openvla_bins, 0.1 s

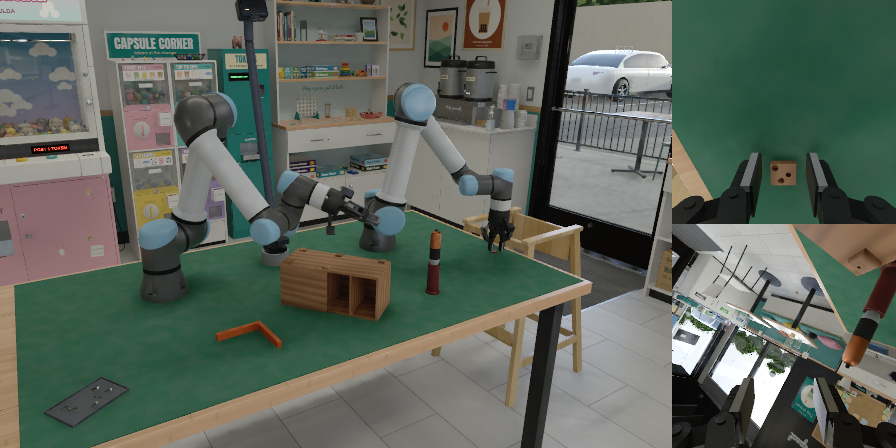R 107 -14 1551, 91 40 -11, 5 16 99, 45. L 616 82 2030, 0 95 31, -98 6 -19, 34. Camera 758, 0 -95 -32

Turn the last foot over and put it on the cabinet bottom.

129 128 128 128 128 128 133 128 128 128 128 128 128 102
